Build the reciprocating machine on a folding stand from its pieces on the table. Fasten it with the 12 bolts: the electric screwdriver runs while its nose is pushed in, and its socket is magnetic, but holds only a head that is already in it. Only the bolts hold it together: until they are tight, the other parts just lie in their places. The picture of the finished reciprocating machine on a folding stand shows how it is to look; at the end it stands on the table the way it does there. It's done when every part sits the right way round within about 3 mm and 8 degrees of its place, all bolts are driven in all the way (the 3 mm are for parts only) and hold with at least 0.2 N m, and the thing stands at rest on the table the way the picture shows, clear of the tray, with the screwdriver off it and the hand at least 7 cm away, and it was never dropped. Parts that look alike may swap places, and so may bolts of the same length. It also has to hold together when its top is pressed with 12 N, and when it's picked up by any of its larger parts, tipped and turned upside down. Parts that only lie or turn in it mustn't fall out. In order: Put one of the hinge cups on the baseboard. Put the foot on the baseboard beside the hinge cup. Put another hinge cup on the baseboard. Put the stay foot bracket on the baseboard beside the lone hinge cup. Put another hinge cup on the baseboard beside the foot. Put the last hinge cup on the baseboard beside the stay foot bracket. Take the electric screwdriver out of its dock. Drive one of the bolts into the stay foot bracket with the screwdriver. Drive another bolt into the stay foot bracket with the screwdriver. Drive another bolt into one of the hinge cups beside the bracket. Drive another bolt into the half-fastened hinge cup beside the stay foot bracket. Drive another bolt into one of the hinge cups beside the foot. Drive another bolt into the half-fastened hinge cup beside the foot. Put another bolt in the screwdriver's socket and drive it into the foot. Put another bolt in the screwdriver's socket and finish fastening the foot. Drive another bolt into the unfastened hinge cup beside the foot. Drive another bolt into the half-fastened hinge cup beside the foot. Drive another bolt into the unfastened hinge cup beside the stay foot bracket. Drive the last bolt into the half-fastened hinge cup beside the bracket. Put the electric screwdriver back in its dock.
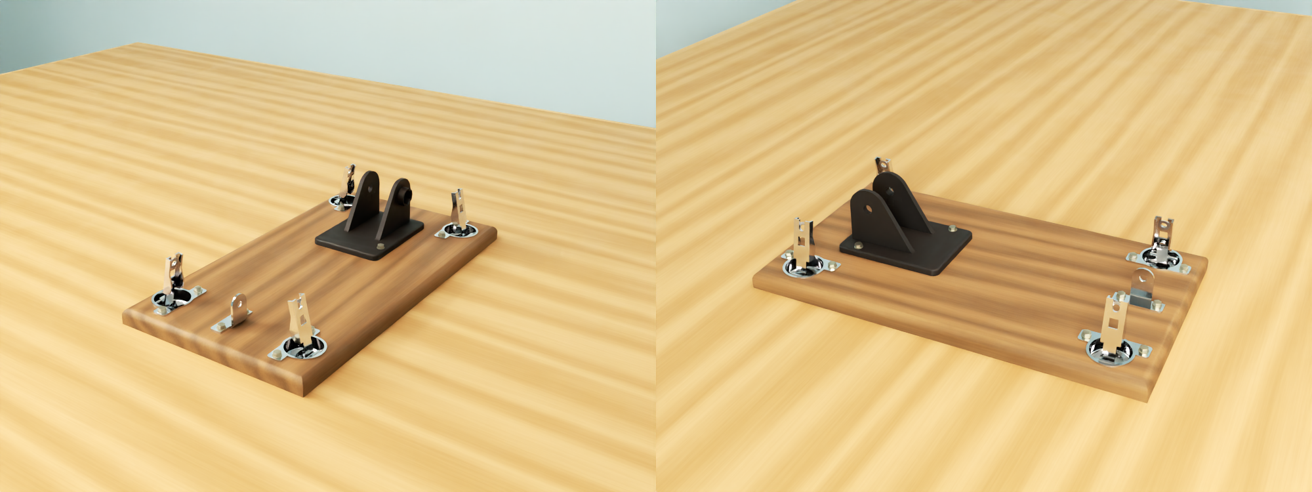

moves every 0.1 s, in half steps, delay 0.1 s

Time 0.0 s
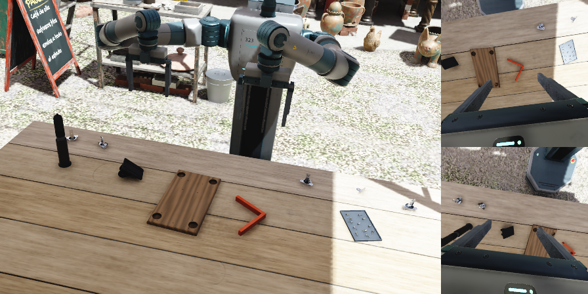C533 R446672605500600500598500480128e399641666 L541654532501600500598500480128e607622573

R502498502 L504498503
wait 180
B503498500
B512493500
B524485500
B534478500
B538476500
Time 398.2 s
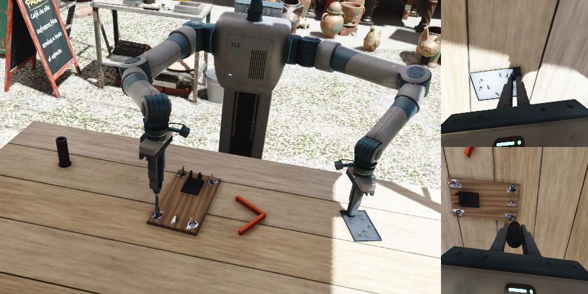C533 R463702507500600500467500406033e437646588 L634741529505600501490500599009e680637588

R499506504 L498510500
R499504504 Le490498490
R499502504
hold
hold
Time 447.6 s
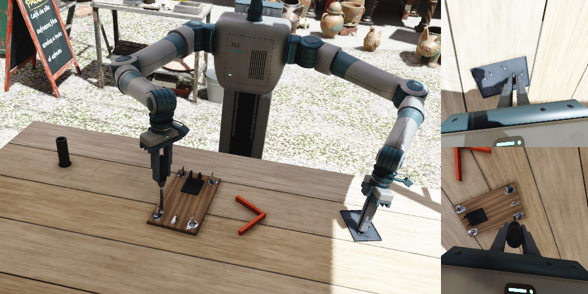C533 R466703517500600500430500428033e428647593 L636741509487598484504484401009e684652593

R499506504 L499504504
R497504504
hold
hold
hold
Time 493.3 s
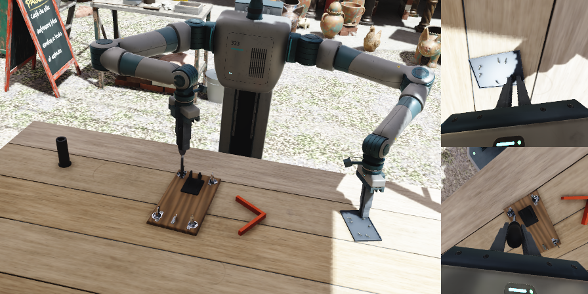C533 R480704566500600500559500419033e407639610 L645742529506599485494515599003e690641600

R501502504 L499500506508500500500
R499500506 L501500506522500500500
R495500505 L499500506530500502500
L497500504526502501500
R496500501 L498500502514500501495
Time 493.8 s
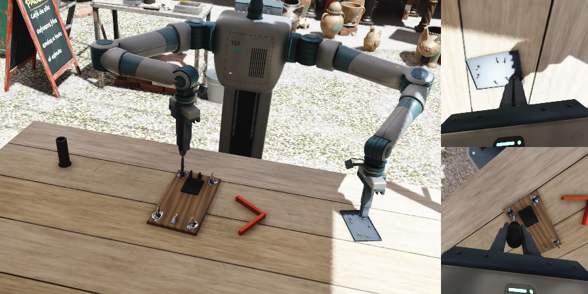C533 R480705566500600500559500419033e407640610 L645742529506600496494504600003e686641595

R498500500 L498498502
R500500500 L498498502500500500500
hold
R500502502
hold
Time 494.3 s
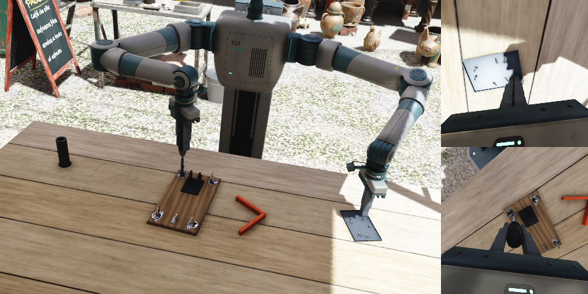C533 R480705566500600500559500419033e407639610 L645742529505600500495500600002e685641594

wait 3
L500498502
hold
hold
R498500502
R498498502
R498496502
R497496504
R499496504
R497498504
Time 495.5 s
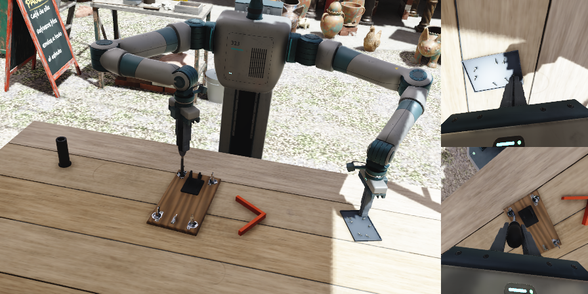C533 R480705566500600500559500419033e407640610 L645742529505600500495500600002e685641594

R498498502
R500498500
hold
R502498502
R501498504500500500500
R499498506
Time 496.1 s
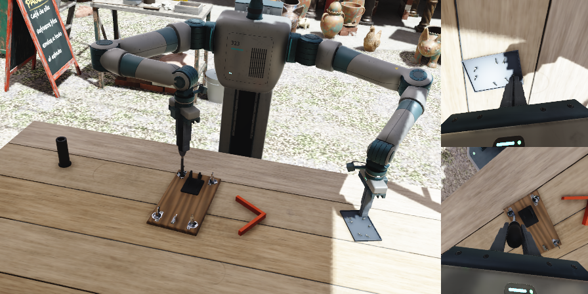C533 R480705566500600500559500419033e407640610 L645742529505600500495500600002e685641594

hold
hold
R500498502
hold
hold
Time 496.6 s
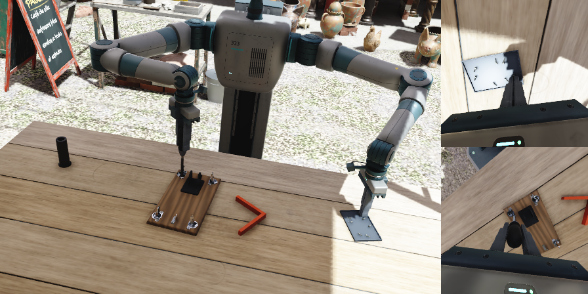C533 R480705566500600500559500419033e407640610 L645742529505600500495500600002e685641594

hold
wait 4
R499500504
R500504502
R500508502
R498510502
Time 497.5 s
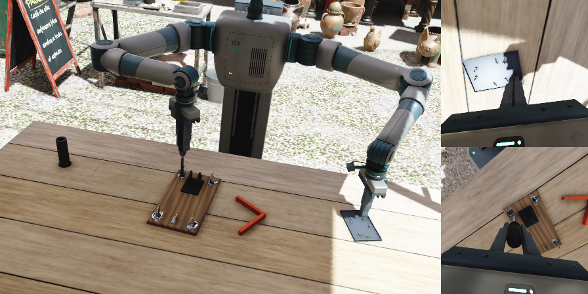C533 R480705566500600500559500419033e407640610 L645742529505600500495500600002e685641594

hold
hold
hold
R500508502
hold
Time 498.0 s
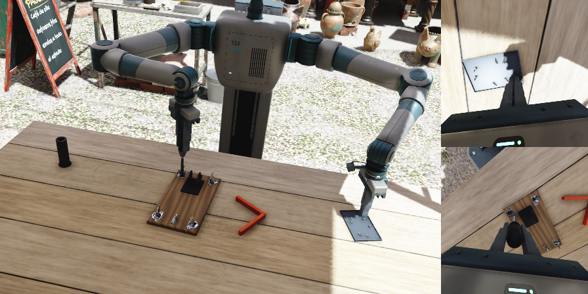C533 R480706566500600500559500419033e407640610 L645742529505600500495500600002e685641594

hold
R500502502
R498498502
R498494502
hold
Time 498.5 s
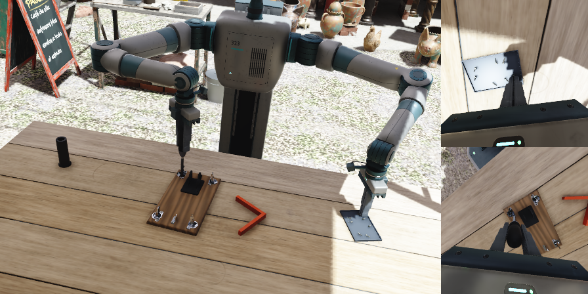C533 R480705566500600500559500419033e407640610 L645742529505600500495500600002e685641594

hold
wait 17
L498496502
R499502504 L500490502
R499504504 L498480502
R499508504 L485462503501502504500
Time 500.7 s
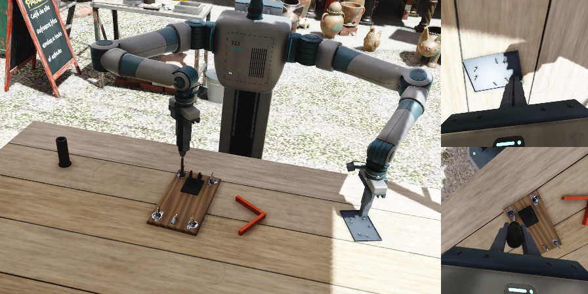C533 R480705566500600500559500419033e407640610 L645741529505600500495500600002e686641595

R499510504 L466446506502502509500
L435438510505504517500e497480495
R499508504 L406438514505506525500
R499508504 L379448515506508532500
L361462514506510534500
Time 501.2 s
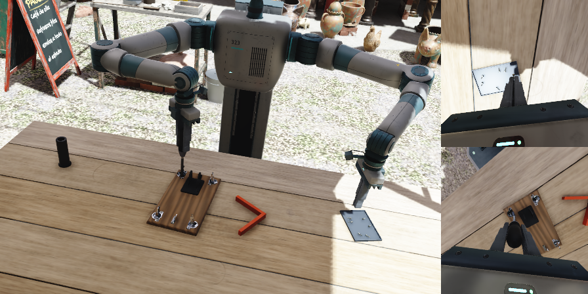C533 R480706566500600500559500419033e407640610 L632731531494600502498498600002e685638594

L349472513505510536500e470502466
Re500508500 L342478514505510538500
L344482518505510538500e466510463
R499508504 L345486521504508540500
R499506504 L348486519503508539500
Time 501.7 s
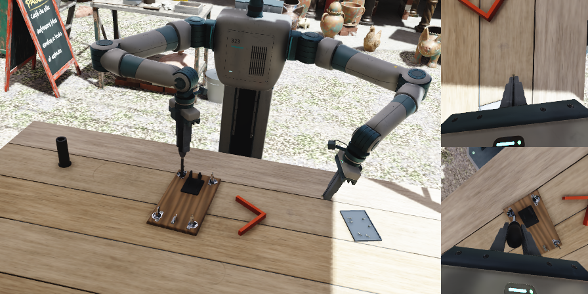C533 R480706566500600500559500419033e407640610 L603727534471595507506494600002e680640588

L348490519503508539500e463522462
R499508504 L348488517503508539500
L346484517503508537500
R499508504 L346480517501508537500
L345480521501508539500
